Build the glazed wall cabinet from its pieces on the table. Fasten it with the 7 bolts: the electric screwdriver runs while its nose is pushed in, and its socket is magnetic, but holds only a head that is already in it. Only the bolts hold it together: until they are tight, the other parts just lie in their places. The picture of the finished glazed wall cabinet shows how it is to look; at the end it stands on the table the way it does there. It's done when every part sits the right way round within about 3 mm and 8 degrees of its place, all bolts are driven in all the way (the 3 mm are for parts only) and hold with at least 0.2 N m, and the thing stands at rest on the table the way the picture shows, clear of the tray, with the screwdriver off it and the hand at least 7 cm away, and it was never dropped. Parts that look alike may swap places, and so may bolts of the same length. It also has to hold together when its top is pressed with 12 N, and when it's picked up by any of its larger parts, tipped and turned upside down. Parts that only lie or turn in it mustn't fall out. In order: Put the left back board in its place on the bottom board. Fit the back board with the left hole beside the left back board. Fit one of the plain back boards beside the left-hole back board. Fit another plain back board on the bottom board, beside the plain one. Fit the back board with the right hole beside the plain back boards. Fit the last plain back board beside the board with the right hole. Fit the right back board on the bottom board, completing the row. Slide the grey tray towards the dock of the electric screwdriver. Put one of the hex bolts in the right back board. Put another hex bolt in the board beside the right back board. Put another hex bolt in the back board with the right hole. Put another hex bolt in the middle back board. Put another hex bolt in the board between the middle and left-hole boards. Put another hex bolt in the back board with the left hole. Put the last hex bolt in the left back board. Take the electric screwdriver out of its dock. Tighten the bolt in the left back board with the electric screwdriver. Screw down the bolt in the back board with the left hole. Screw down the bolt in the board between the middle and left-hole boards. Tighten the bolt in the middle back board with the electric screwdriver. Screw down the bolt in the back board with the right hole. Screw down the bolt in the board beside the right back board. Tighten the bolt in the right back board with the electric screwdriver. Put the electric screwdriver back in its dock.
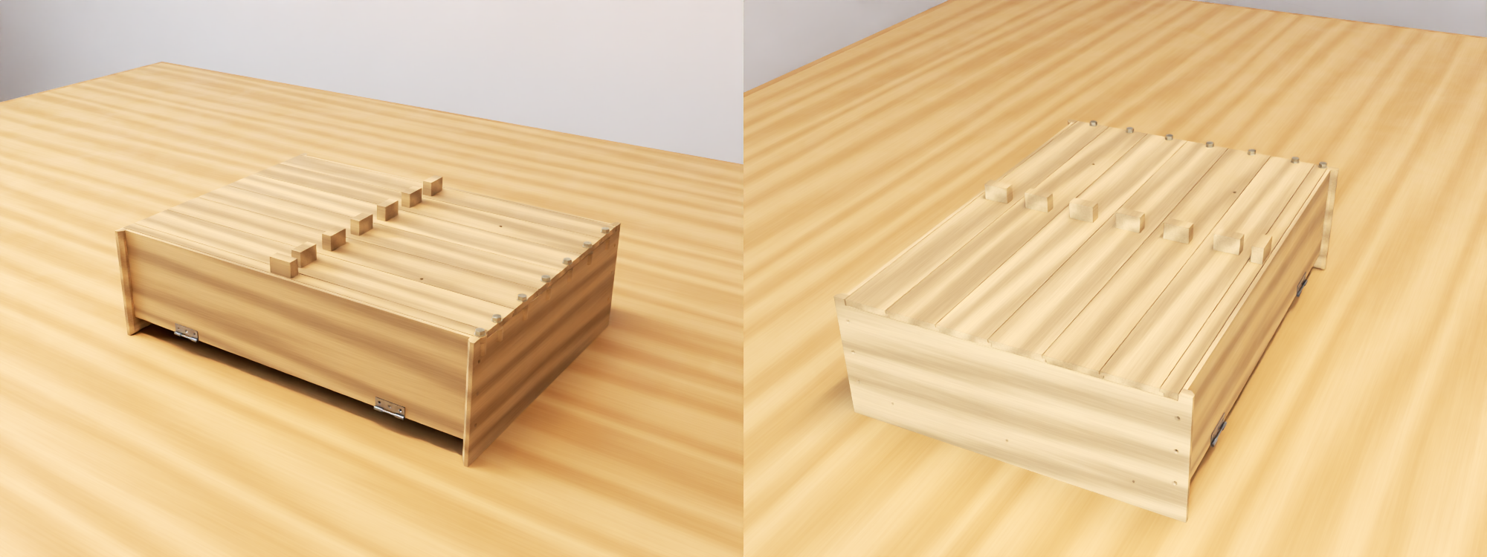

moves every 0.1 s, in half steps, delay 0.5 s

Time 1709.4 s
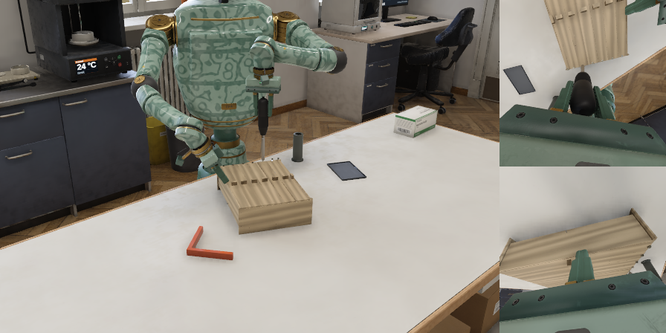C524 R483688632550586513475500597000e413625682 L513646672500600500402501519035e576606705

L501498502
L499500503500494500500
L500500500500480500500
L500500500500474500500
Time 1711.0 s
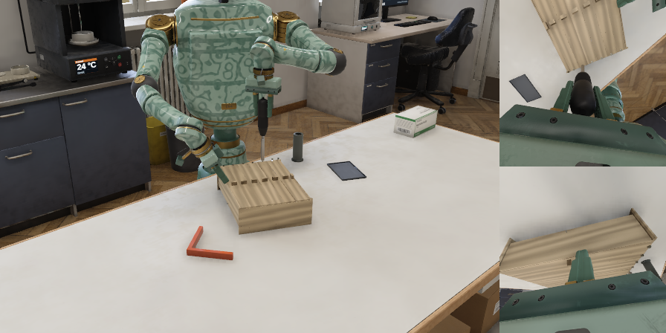C524 R483688632550586513475500597000e413625682 L513646672500600500407500538035e575608705

L504498503
hold
L500498504
L497498504
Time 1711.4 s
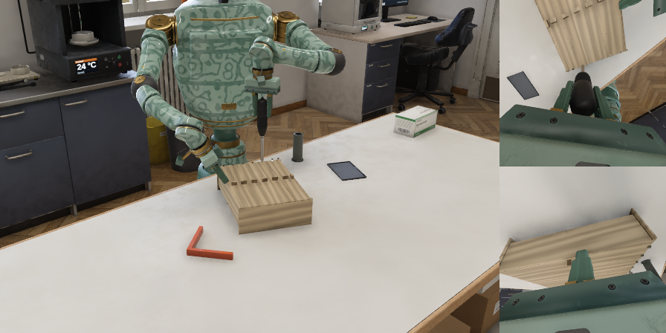C524 R483688632550586513475500597000e413625682 L513646672500600500405500530035e575608705

hold
L497498499
L496498497
L498498496
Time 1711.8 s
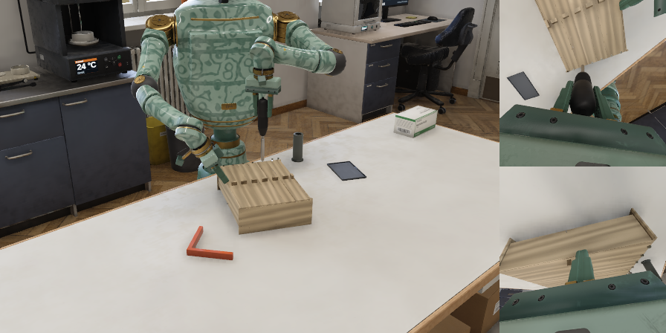C524 R483688632550586513475500597000e413625682 L513646672500600500405500530035e575608705

L501498497
L503498496
L502500499
L501500502
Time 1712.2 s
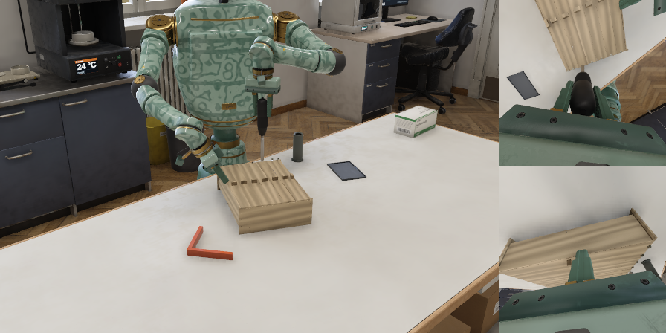C524 R483688632550586513475500597000e413625682 L513646672500600500405500530035e575608705

hold
hold
hold
hold
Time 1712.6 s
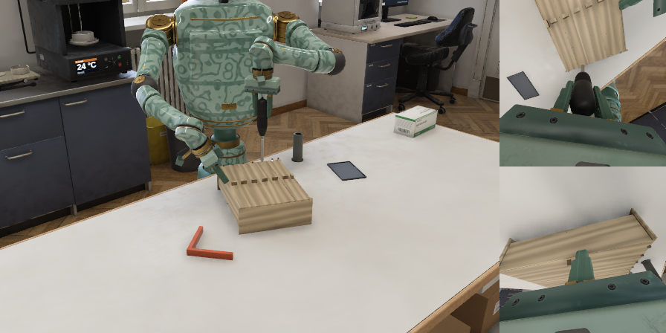C524 R483688632550586513475500597000e413625682 L513646671500600500405500530035e575608705

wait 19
L500500500
L500504500
L500510500
L500512500
L500510500
hold
L501508502
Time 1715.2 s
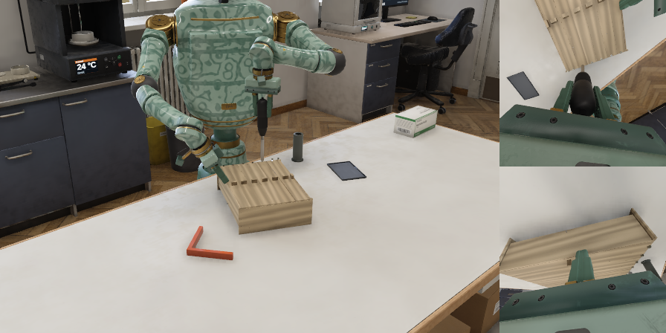C524 R483688632550586513475500597000e413625682 L513646672500600500405500530035e575608705

hold
hold
hold
L500508500
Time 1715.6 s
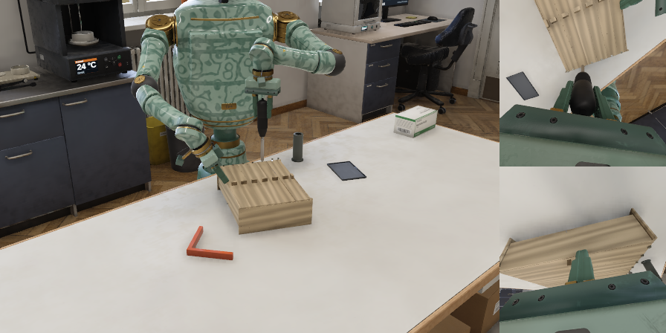C524 R483688632550586513475500597000e413625682 L513647672500600500405500530035e575609705

hold
L500508500
hold
L500510500
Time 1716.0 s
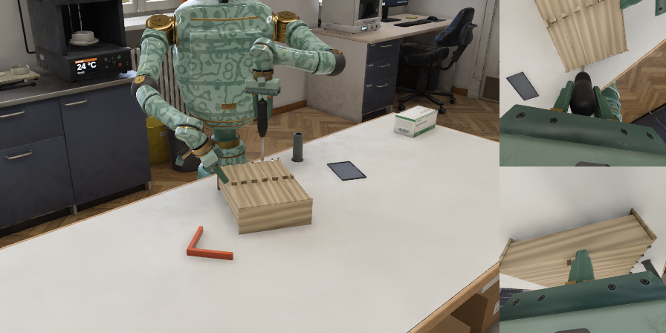C524 R483688632550586513475500597000e413625682 L513647672500600500405500530035e575609705

hold
hold
hold
hold
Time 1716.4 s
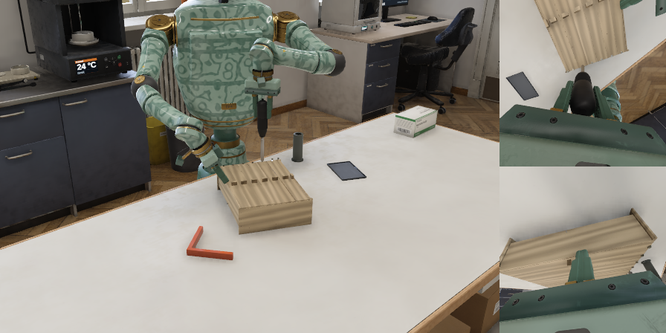C524 R483688632550586513475500597000e413625682 L513647672500600500405500530035e575609705

hold
hold
hold
hold
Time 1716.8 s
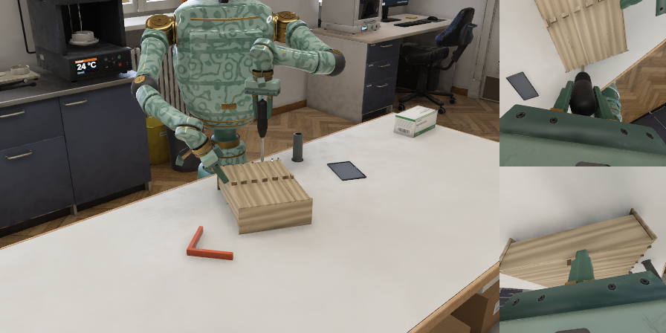C524 R483688632550586513475500597000e413625682 L513647672500600500405500530035e575609705

hold
L500508500
hold
hold
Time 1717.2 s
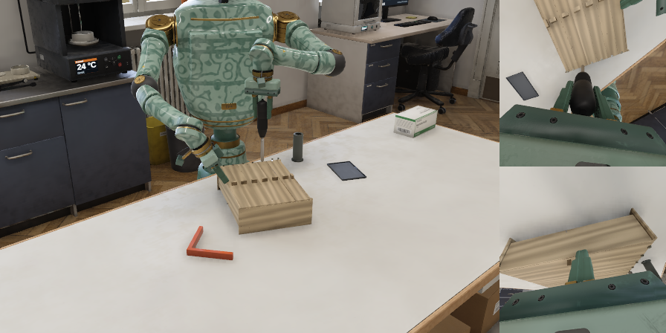C524 R483688632550586513475500597000e413625682 L513647672500600500405500530035e575609705

L500508500
hold
hold
L500508500
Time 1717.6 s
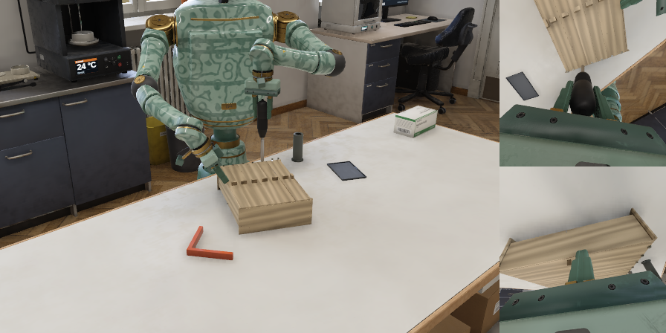C524 R483688632550586513475500597000e413625682 L513648672500600500405500530035e575609705

hold
hold
hold
hold
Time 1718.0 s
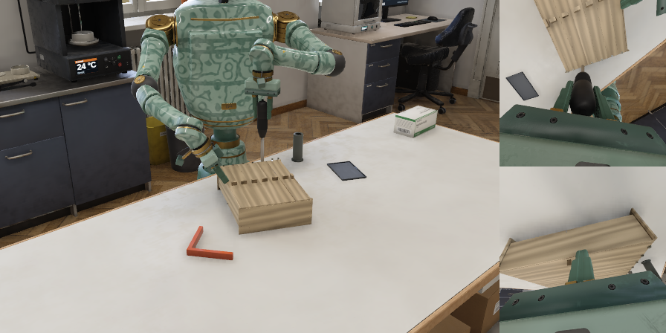C524 R483688632550586513475500597000e413625682 L513648672500600500405500530035e575609705

hold
L500508500
hold
hold
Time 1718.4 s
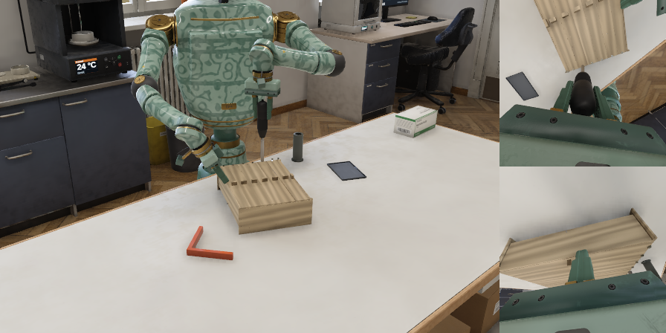C524 R483688632550586513475500597000e413625682 L513648672500600500405500530035e575609705

L498508501
hold
L501508502
hold
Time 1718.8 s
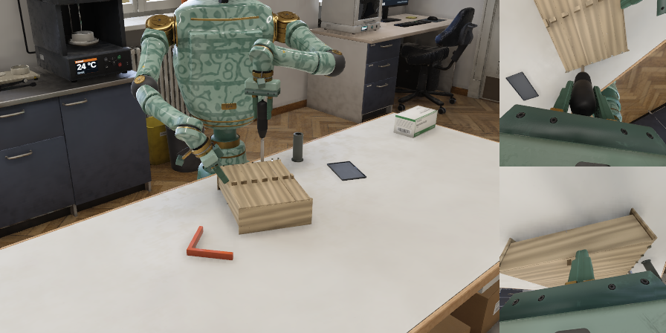C524 R483688632550586513475500597000e413625682 L513648672500600500405500530035e575609705

L500508500
hold
L500508500
hold
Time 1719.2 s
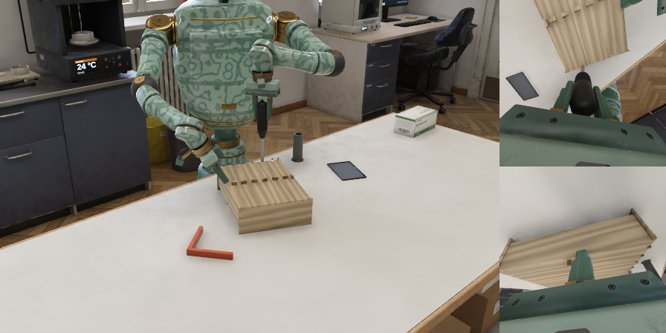C524 R483688632550586513475500597000e413625682 L513648672501600500405501530035e575610705

hold
hold
hold
hold
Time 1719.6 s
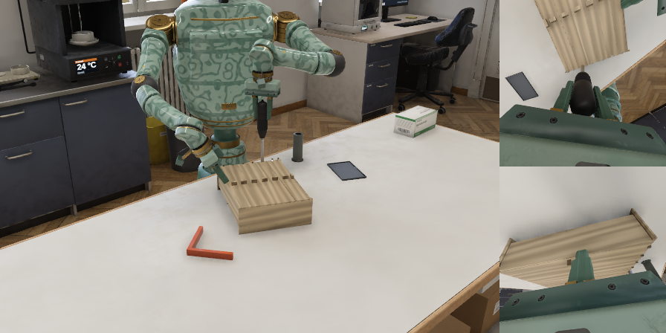C524 R483688632550586513475500597000e413625682 L513648672500600500404500529035e575610705

hold
hold
hold
hold
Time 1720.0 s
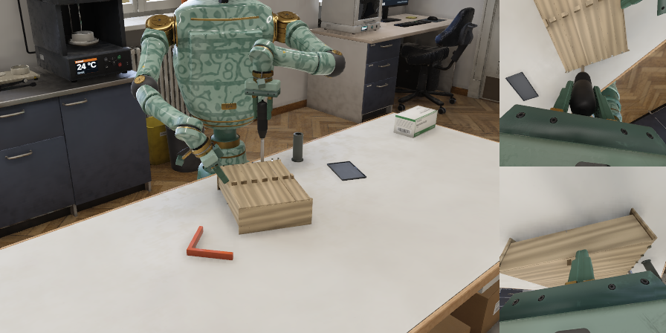C524 R483688632550586513475500597000e413625682 L513648672500600500405500530035e575610705

hold
hold
hold
hold
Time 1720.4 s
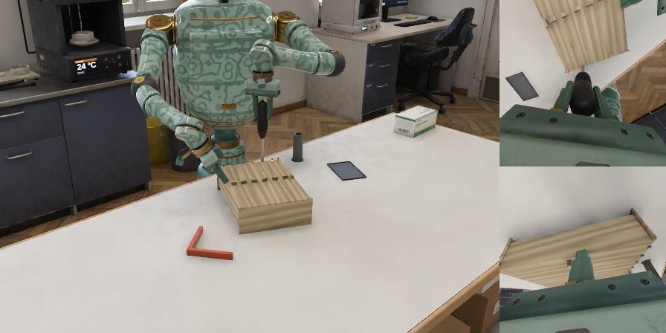C524 R483688632550586513475500597000e413625682 L513648672500600500405500530035e575610705

hold
hold
hold
hold
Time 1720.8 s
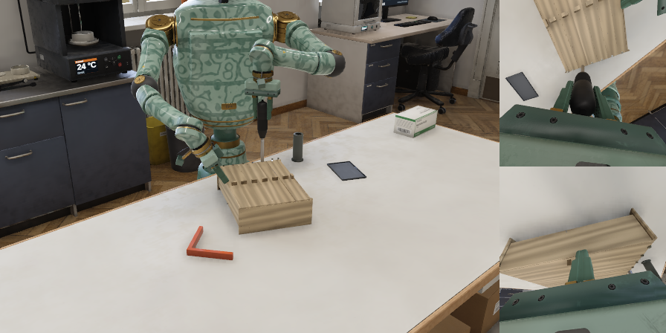C524 R483688632550586513475500597000e413625682 L513648672500600500405500530035e575610705

hold
hold
hold
hold
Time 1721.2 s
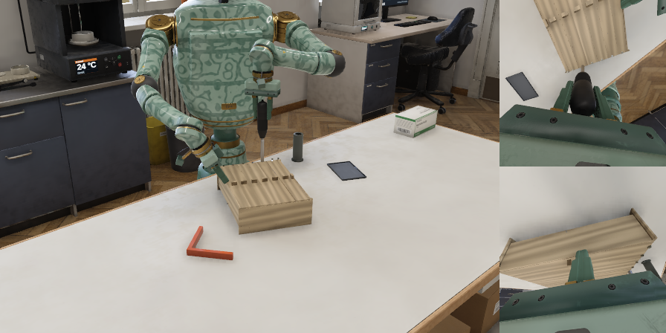C524 R483688632550586513475500597000e413625682 L513648672500600500405500530035e575610705

hold
hold
hold
hold
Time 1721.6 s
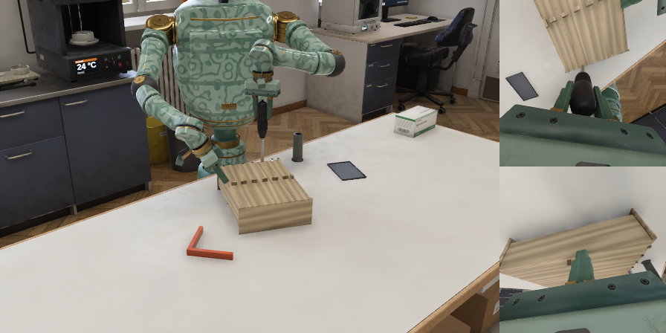C524 R483688632550586513475500597000e413625682 L513648672500600500405500530035e575610705

hold
hold
hold
hold
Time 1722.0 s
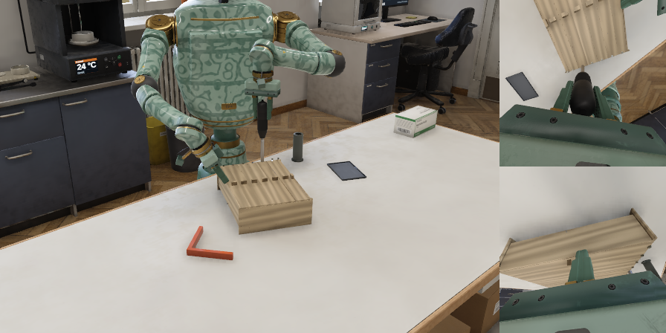C524 R483688632550586513475500597000e413625682 L513648672500600500405500530035e575610705

hold
hold
hold
hold
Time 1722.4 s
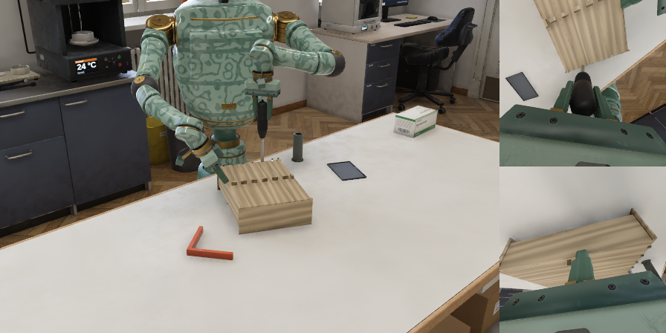C524 R483688632550586513475500597000e413625682 L513648672500600500405500530035e575610705

hold
hold
hold
hold
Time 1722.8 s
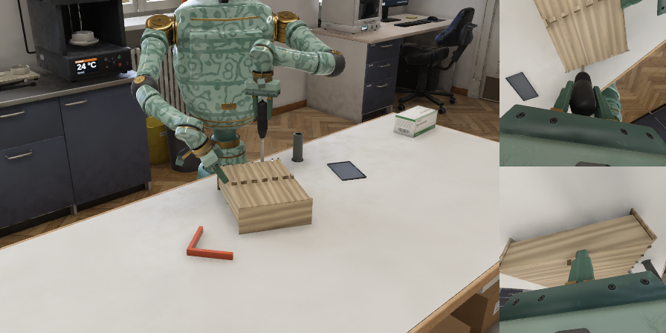C524 R483688632550586513475500597000e413625682 L513648672500600500405500530035e575610705

hold
hold
hold
hold
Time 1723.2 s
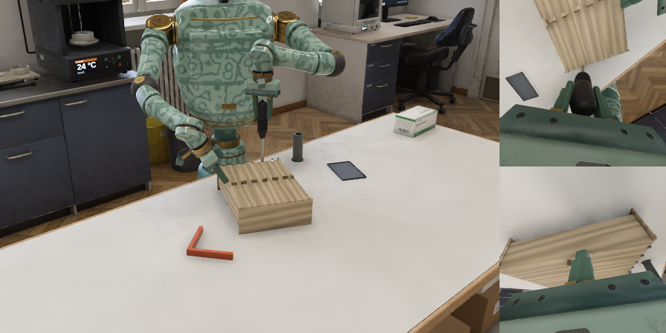C524 R483688632550586513475500597000e413625682 L513648672500600500405500530035e575610705

hold
hold
hold
hold
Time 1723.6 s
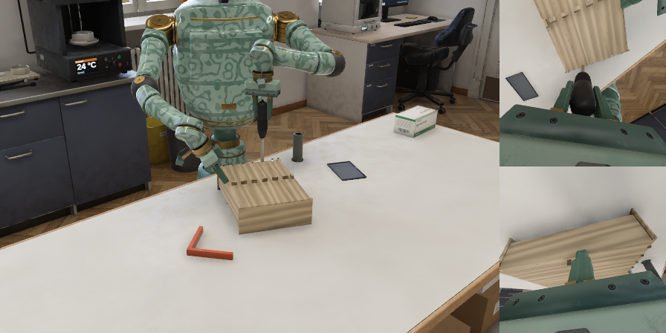C524 R483688632550586513475500597000e413625682 L513648672500600500405500530035e575610705

hold
hold
hold
hold
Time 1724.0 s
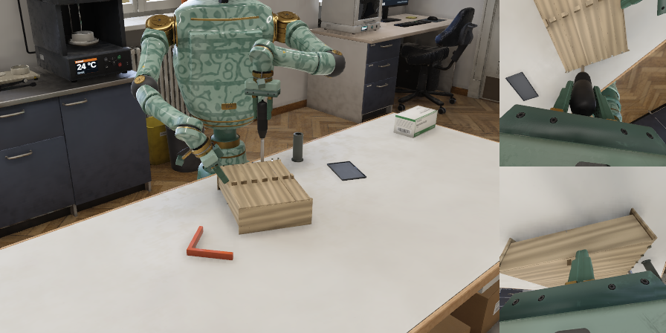C524 R483688632550586513475500597000e413625682 L513648672500600500405500530035e575610705

hold
hold
hold
hold
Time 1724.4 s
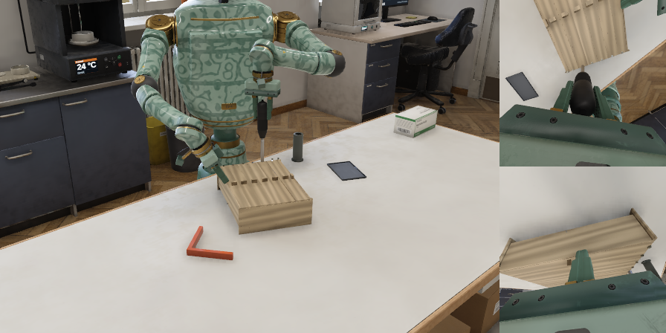C524 R483688632550586513475500597000e413625682 L513648672500600500405500530035e575610705

hold
hold
hold
hold
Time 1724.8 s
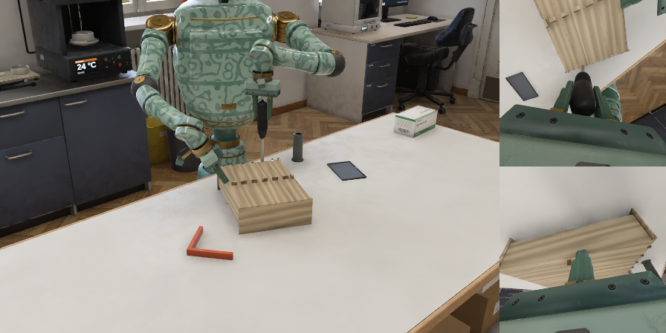C524 R483688632550586513475500597000e413625682 L513648672500600500405500530035e575610705

hold
hold
hold
hold
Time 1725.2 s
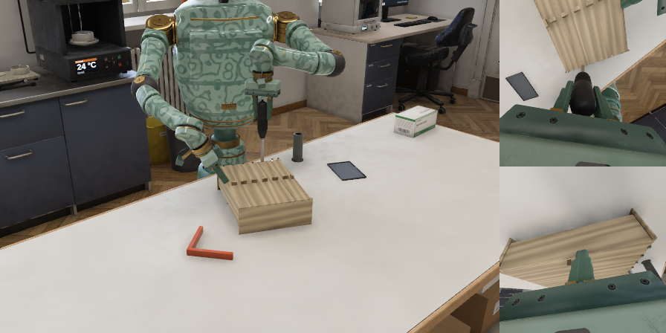C524 R483688632550586513475500597000e413625682 L513648672500600500405500530035e575610705

hold
hold
hold
hold
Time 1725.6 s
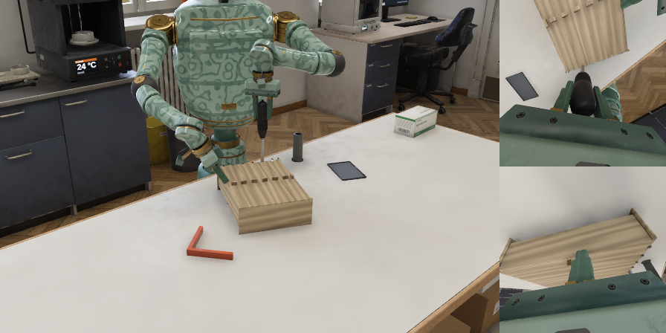C524 R483688632550586513475500597000e413625682 L513648672500600500405500530035e575610705

hold
hold
hold
hold
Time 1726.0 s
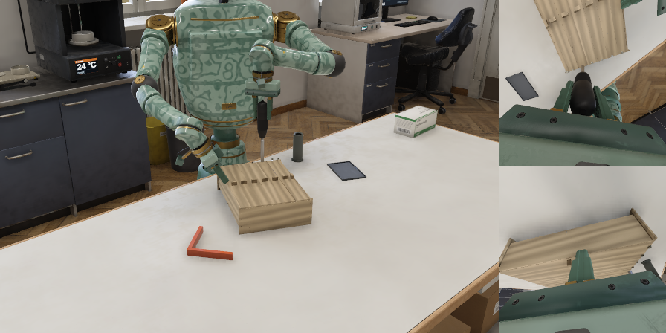C524 R483688632550586513475500597000e413625682 L513648672500600500405500530035e575610705

hold
hold
hold
hold
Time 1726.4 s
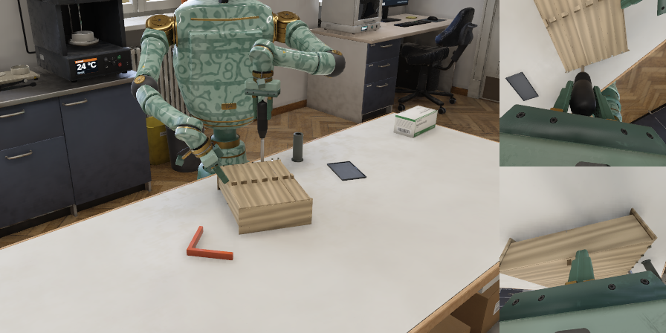C524 R483688632550586513475500597000e413625682 L513648672500600500405500530035e575610705

hold
hold
hold
hold
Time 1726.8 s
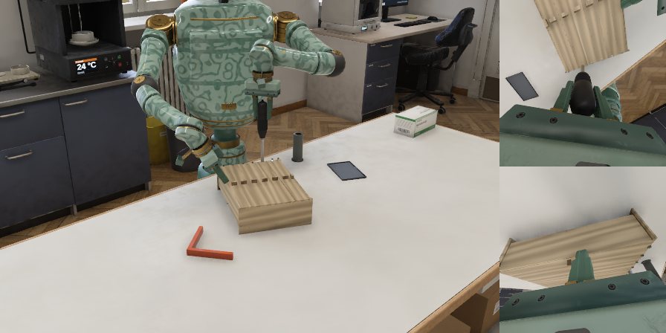C524 R483688632550586513475500597000e413625682 L513648672500600500405500530035e575610705

hold
hold
hold
hold
